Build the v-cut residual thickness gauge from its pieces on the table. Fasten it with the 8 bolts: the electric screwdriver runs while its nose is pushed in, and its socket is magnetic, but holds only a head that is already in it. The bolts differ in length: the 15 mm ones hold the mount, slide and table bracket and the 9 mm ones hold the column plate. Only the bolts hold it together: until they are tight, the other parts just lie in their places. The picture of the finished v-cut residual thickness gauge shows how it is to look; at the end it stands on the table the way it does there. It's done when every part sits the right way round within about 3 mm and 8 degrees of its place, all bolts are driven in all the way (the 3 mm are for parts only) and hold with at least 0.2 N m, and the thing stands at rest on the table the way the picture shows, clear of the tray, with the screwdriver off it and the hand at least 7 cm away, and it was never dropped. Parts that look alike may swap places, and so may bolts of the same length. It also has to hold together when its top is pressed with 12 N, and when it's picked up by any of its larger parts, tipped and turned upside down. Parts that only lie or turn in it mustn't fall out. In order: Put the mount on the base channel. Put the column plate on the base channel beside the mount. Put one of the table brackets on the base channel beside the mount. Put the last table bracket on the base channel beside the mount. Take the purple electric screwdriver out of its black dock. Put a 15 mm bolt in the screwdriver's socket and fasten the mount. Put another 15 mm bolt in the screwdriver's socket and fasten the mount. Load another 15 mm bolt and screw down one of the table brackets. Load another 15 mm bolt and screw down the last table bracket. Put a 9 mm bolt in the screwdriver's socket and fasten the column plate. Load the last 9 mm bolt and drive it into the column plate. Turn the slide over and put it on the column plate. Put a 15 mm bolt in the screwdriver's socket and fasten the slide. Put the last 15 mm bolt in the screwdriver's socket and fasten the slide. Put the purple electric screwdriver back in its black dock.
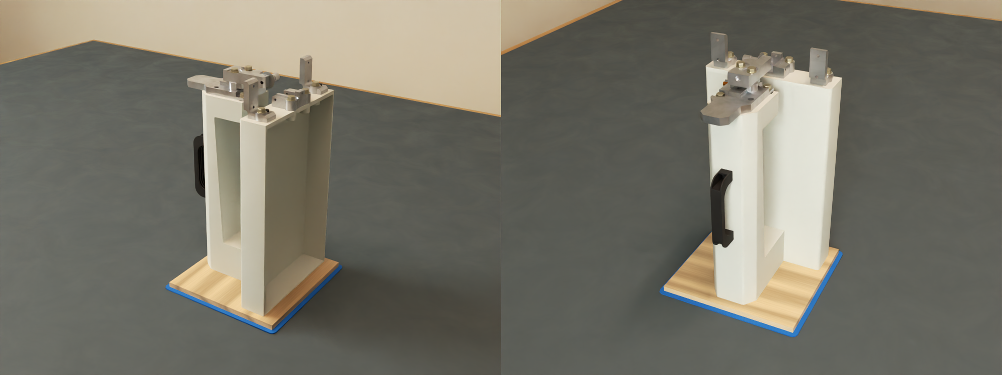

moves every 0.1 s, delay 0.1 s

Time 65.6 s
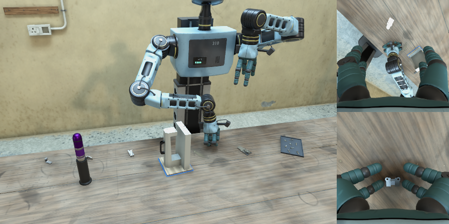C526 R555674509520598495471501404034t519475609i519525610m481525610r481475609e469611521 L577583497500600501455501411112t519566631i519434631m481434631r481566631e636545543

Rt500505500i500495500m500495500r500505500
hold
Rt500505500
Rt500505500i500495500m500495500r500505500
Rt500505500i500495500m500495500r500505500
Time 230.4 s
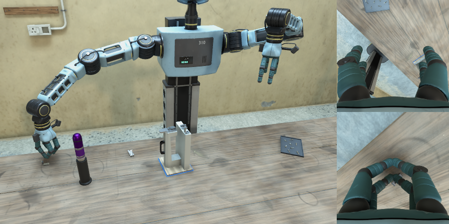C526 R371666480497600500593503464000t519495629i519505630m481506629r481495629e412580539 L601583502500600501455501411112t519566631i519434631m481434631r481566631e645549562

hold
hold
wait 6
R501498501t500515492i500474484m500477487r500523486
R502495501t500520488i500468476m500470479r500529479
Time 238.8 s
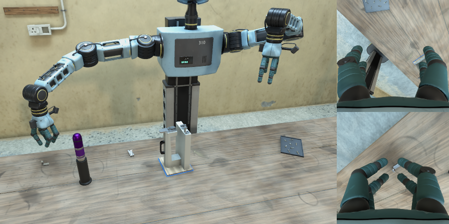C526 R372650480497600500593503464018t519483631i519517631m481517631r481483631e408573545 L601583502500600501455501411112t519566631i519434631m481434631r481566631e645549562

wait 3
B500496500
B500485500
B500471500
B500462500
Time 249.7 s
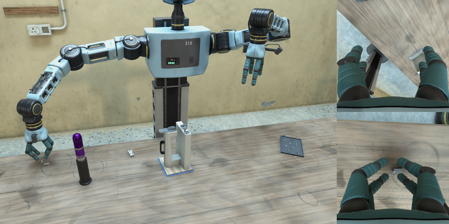C526 R366665474498600499596502528018t519483631i519517631m481517631r481483631e393576540 L585583498500600501455501411112t519566631i519434631m481434631r481566631e628549558

R500508501
R500505501
hold
R501500501
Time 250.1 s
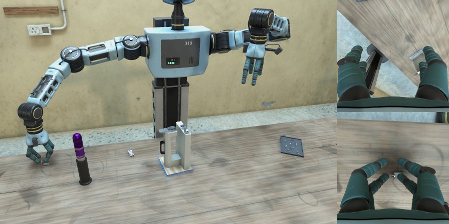C526 R366668474498600499596502527018t519483631i519517631m481517631r481483631e393577539 L585583498500600501455501411112t519566631i519434631m481434631r481566631e628549559

hold
Rt500504500i500495500m500496500r500505500
R501499501
Rt500504500i500495500m500496500r500505500
Rt500504500i500495500m500496500r500505500
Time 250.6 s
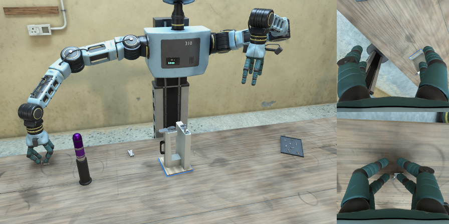C526 R366668474498600499596502527012t519485631i519514631m481515631r481486631e393578539 L585583498500600501455501411112t519566631i519434631m481434631r481566631e628549559

Rt500504500i500495500m500496500r500505500
Rt500504500i500495500m500496500r500505500
Rt500504500i500495500m500496500r500505500
Rt500504500i500495500m500501500r500500499
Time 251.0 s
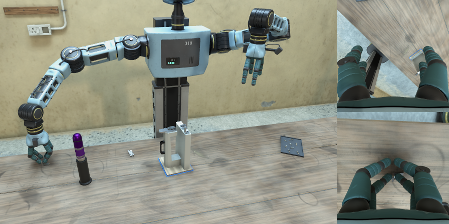C526 R366668474498600499596502527002t519490631i519509631m481511631r481491631e393578539 L585583498500600501455501411112t519566631i519434631m481434631r481566631e628549558

Rt500505500i500497500m500501500r500500499
Rt500502499i500495498m500494498r500507498
Rt500507496i500487493m500485494r500516494
Rt500512492i500479487m500477488r500523488
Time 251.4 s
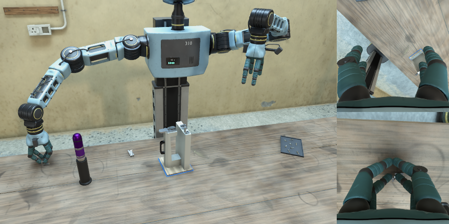C526 R366668474498600499596502527000t519493631i519506632m481512631r481491631e393578539 L585583498500600501455501411112t519566631i519434631m481434631r481566631e628549558

Rt500515492i500477485m500474486r500526485
Rr500525485
Rm500475486
hold
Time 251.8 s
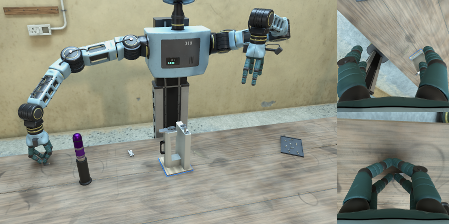C526 R366668474498600499596502527000t519494630i519504630m481510631r481493631e393578539 L585583498500600501455501411112t519566631i519434631m481434631r481566631e628549559

R501498501
R501497501
R501495500
R501493501
R501492501
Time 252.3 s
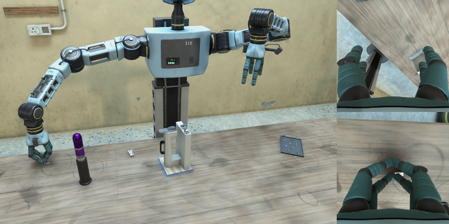C526 R366668474498600499596502527000t519494630i519504630m481510631r481493631e393577539 L585583498500600501455501411112t519566631i519434631m481434631r481566631e628549559

R500491502
hold
R500496501
hold
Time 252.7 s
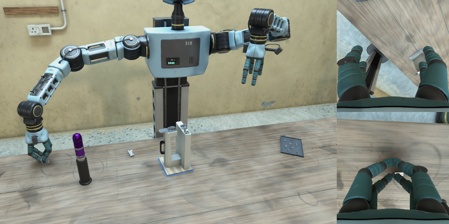C526 R366665474498600499596503527000t519494630i519504630m481510631r481493631e393576540 L585583498500600501455501411112t519566631i519434631m481434631r481566631e628549558

hold
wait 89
R501498501500499501500
R502497502500497504500
R502494501500492508500
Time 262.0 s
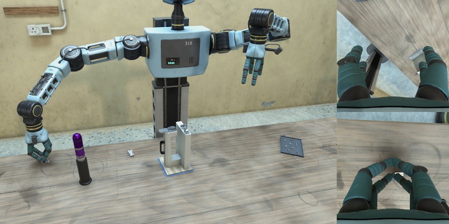C526 R366665474497600499596503528000t519494630i519504630m481510631r481493631e393576540 L585583498500600501455501411112t519566631i519434631m481434631r481566631e628549558

R502492501501486514500
R503489500502481519500
R503487500503477524500
R504486499505475527500
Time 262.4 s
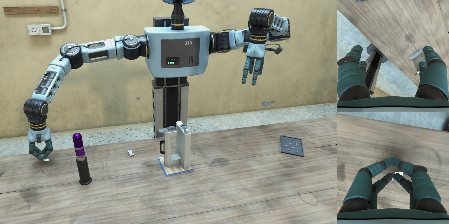C526 R366663474481598499588518544000t519494630i519504630m481510631r481493631e391573543 L585583498500600501455501411112t519566631i519434631m481434631r481566631e628549558

R504486498507474528500
R505487497509474528500
R505488497511475528500
R505491496513477529500
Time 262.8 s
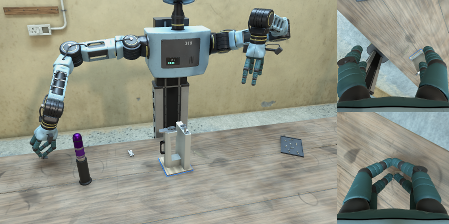C526 R367658474451587496561538570000t519494630i519504630m481510631r481493631e391573544 L585583498500600501455501411112t519566631i519434631m481434631r481566631e628549558

R505496495515478530500
R505501494517480530500
R505507494518481530500
R504511496520484530500e518526471
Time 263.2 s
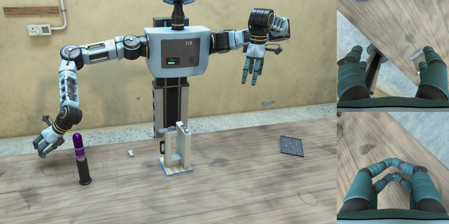C526 R367656472428569493530540587000t519494630i519504630m481510631r481494631e393577539 L585583498500600501455501411112t519566631i519434631m481434631r481566631e628549558

R503514498521485530500
R502514499522487530500
R502514500522490528500
R502514501520492525500
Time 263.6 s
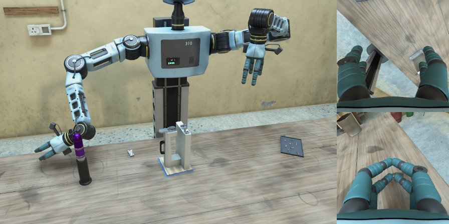C526 R367661470408539491499520598000t519494630i519504630m481509631r481494631e401589528 L585583498500600501455501411112t519566631i519434631m481434631r481566631e628549559

R502513501516495520500
R501511502511496514500
R501509502
R501507502502499503500
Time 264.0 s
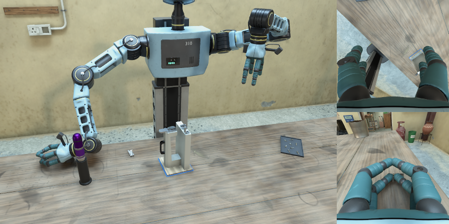C526 R368664470402520490490502600000t519494630i519504630m481509631r481494631e407595524 L585583498500600501455501411112t519566631i519434631m481434631r481566631e628549559

R501506502
R500504501
R500503501
hold
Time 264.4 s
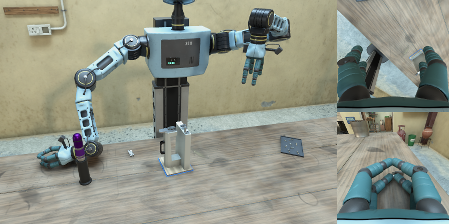C526 R368667470402517490490500599000t519494630i519504630m481509631r481494631e410598523 L585583498500600501455501411112t519566631i519434631m481434631r481566631e628549559

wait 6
Rt500512493i500480487m500477487r500522486
Rt500504497i500491494m500488493r500511493
Rt500494501i500506500m500501499r500496499
Rt500489501i500513501m500507500r500490500
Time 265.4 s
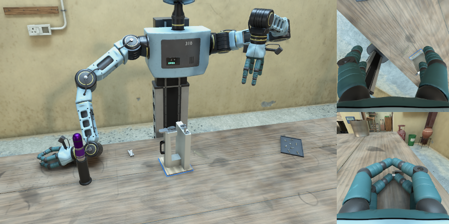C526 R368667470402517490490500599000t519493629i519504630m481510631r481493631e410598523 L585583498500600501455501411112t519566631i519434631m481434631r481566631e628549558

Rt500491502m500508501r500489501
Rt500494501m500508501r500491501
Rm500504500r500496500
Rm500502500
